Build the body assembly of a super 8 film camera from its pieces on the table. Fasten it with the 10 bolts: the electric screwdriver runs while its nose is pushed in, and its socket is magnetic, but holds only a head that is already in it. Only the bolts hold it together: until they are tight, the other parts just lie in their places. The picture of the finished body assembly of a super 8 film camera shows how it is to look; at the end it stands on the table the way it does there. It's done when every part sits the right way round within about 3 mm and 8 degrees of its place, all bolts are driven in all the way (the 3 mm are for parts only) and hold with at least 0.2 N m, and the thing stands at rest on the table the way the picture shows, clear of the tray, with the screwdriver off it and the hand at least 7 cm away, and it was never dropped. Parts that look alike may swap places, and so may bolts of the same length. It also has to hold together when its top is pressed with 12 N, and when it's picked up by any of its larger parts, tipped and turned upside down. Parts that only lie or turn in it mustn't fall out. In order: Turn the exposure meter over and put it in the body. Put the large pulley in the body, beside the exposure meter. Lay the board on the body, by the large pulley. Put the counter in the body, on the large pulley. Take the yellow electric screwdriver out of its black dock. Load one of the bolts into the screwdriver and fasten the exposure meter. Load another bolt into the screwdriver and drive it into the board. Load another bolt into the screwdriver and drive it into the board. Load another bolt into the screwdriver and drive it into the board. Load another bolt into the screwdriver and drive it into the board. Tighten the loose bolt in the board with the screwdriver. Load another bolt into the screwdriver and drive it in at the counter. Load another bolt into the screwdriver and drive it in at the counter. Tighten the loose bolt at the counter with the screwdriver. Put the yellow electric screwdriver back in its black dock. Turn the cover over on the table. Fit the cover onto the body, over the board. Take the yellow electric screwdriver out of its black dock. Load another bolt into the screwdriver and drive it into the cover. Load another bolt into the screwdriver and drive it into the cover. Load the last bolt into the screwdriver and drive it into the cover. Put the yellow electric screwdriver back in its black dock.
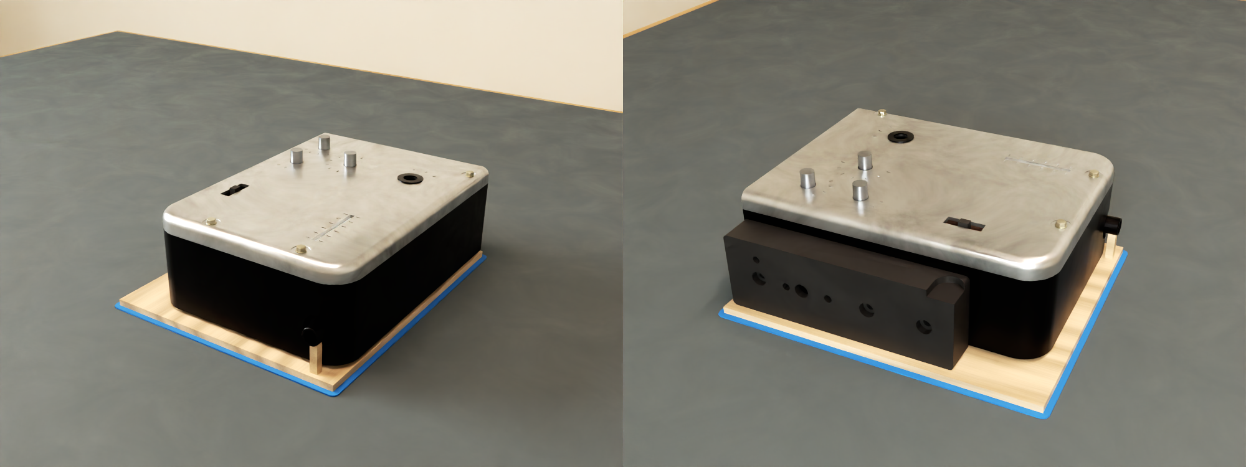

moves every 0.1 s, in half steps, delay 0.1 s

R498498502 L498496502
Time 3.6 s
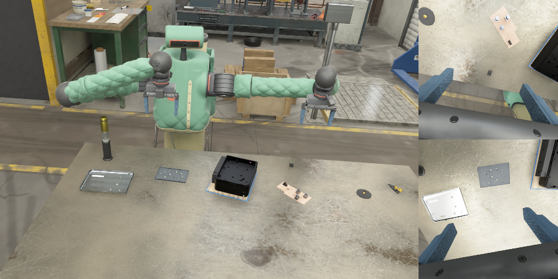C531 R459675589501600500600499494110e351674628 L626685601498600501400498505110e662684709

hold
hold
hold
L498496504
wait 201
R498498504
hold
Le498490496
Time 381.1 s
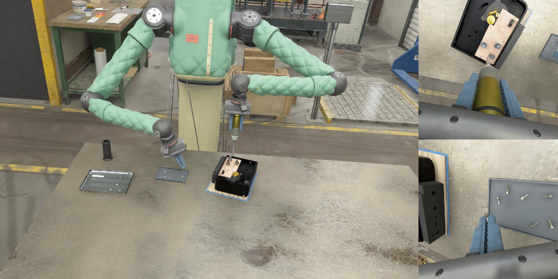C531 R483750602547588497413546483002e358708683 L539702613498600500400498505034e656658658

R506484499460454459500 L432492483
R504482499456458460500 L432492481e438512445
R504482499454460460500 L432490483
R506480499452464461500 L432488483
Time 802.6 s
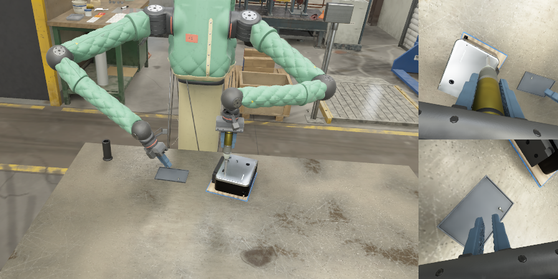C531 R466748598552585498567458439014e340640653 L530702573499600501400499506034e637654639

R537520476486450550500
R540518476490452549500
R540514478493458543500e626478416
R535510484494466534500
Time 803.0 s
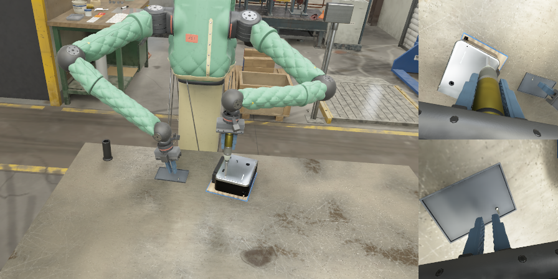C531 R472753593520598500594481471014e361634634 L530703572499600501400499506034e637655639

R524508490498476522500
R511504498500486512500
R504500501499494506500
hold
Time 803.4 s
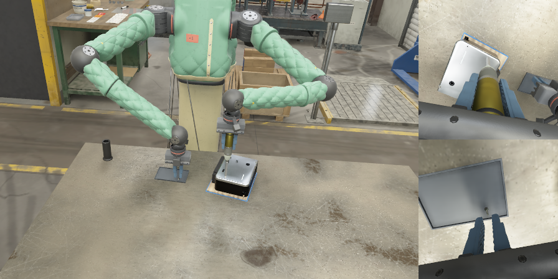C531 R478755589502600500600498490014e376630625 L531703572498600501400498506034e637655639

hold
hold
hold
hold
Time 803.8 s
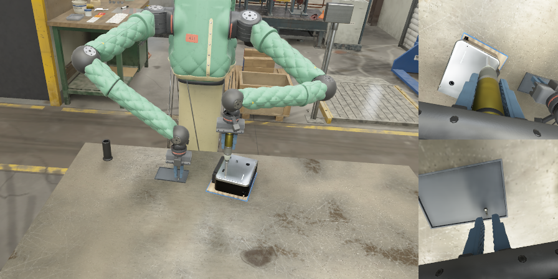C531 R478755589501600499600499491014e377630624 L531703572498600500400498506034e637655639

hold
hold
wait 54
R498498502500500500503
R497500504
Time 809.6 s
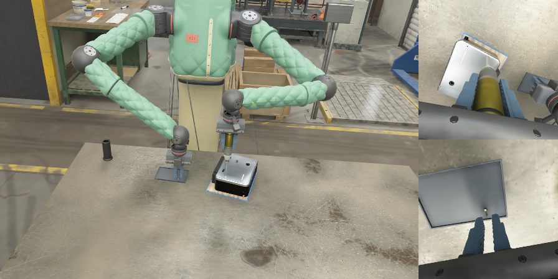C531 R478755589501600500600499491014e377630624 L531703572498600500400498506034e637655639

R498502510500502500497 L497496504
R499506516500504500500 L497498504
R500508522500504500500 L497498504
R500512522500504500500 L499500504
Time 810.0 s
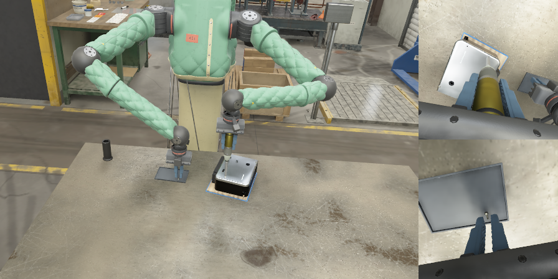C531 R478757591501600500599499489011e377631624 L531703572498600500400498506034e637655639

R499514518 L499502504
R498512510 L498502502
R497510504 L498504502
R498508502 L498506502
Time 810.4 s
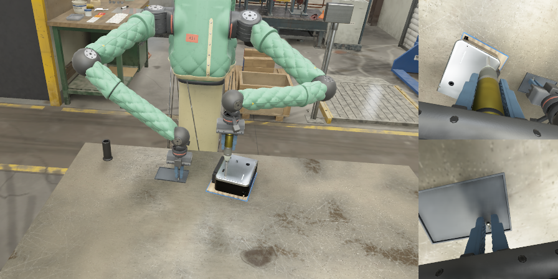C531 R478760594501600500599499488011e377633624 L531704573499600501400499506034e637655639

R498504500
R498500500 L498504502
hold
hold
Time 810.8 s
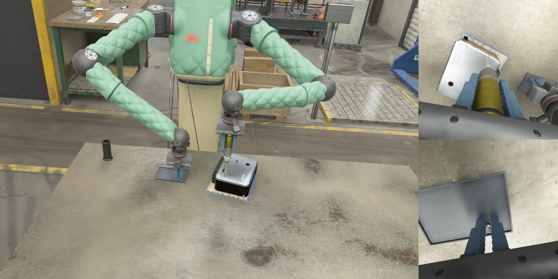C531 R478761594501600500599499488011e378634624 L531705572498600501400498506034e637656639

R497498504500502500489
hold
hold
hold
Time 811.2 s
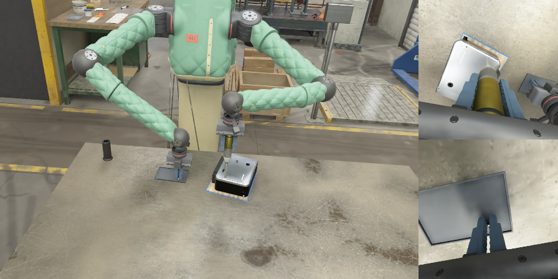C531 R478761594501600500599499487006e377634625 L531706572498600500400498506034e637656639

hold
R499498504
R499498508
R498496512
R497494516
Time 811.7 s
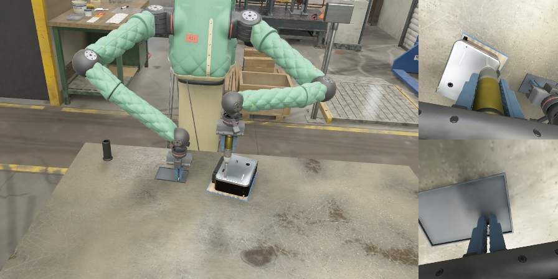C531 R478761595500600500599499487006e377634625 L531706572498600500400498506034e637656639

R500494514
R500496512500500500515
R501498508500500500506
hold
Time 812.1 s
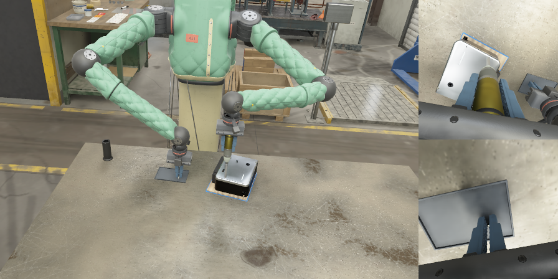C531 R478761597500600500599500487016e377634625 L531706573498600500400498506034e637656640

hold
hold
R498494502
R498490502e507498497
